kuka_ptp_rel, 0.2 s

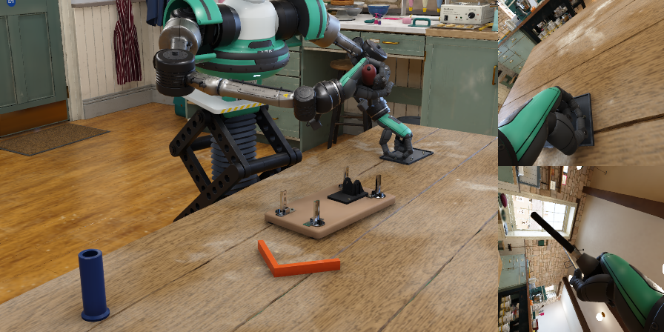R joints 79 45 -81 77 22 42 9, 659 -65 292, 76 63 -16, -39 63 67, 0, tips 36 62 103, 20 36 70, 5 35 71, -9 31 68, -22 29 67. L joints 27 61 -50 125 14 -78 89, 437 236 -2, 4 -6 -100, -89 -46 -1, 0, tips 18 -40 105, 19 -54 107, 6 -44 64, -10 -42 58, -22 -41 52. Torso joints 227. Base. Camera 1612 -1289 594, -73 60 -31, 64 77 -1

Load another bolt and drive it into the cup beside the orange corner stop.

R: PTP_REL {A1 0.00, A2 -0.11, A3 -0.03, A4 -0.22, A5 -0.02, A6 0.11, A7 0.05}
L: PTP_REL {A1 -0.60, A2 -0.01, A3 1.34, A4 0.59, A5 0.46, A6 -0.60, A7 -0.70}
L: GRIP(0.3)
L: SET_middle({middle_x 0.0, middle_y 0.1, middle_z 1.0})
